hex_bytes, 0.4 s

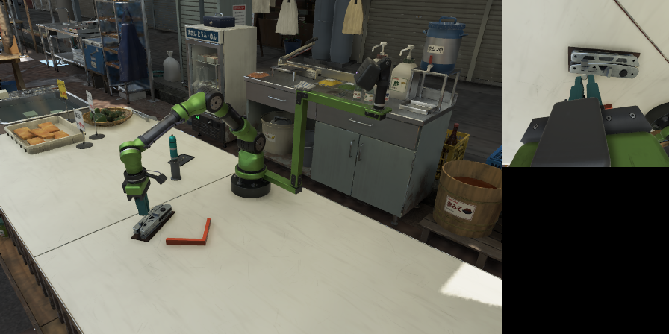R -350 685 1041, 5 100 7, 3 -7 100, 11. Camera 785, 0 45 89, 100 -1 0

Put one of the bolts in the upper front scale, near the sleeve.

7ED7098FA7F485B824FFF
